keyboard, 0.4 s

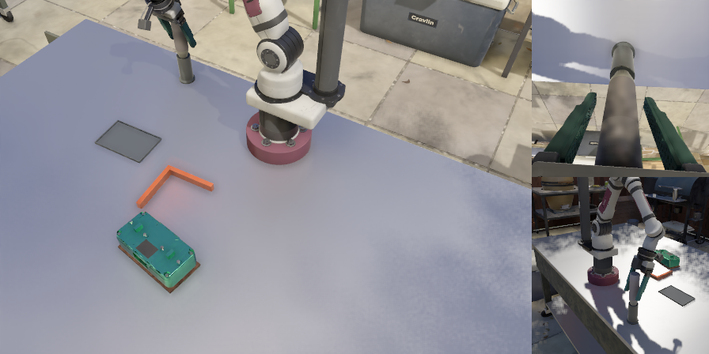R -240 798 1162, 19 94 28, -83 0 56, 62. Camera 936, -1 77 64, 100 1 0

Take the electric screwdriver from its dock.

> x41
